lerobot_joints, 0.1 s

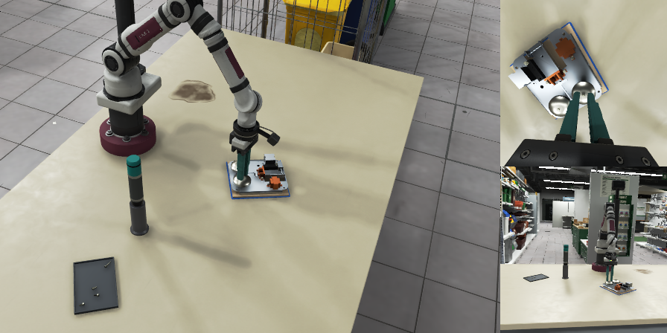R joints 7 40 104 -11 42 170, 402 -48 811, 0 0 -100, -14 -99 0, 14. Camera 786 -1160 1820, -24 73 -64, 93 36 7
{"j1.pos": 6.8, "j2.pos": 39.7, "j3.pos": 104.1, "j4.pos": -10.8, "j5.pos": 41.8, "j6.pos": 170.1, "grip.pos": 18}

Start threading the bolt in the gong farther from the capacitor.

{"j1.pos": 6.8, "j2.pos": 39.5, "j3.pos": 104.1, "j4.pos": -10.8, "j5.pos": 42.0, "j6.pos": 170.1, "grip.pos": 18}
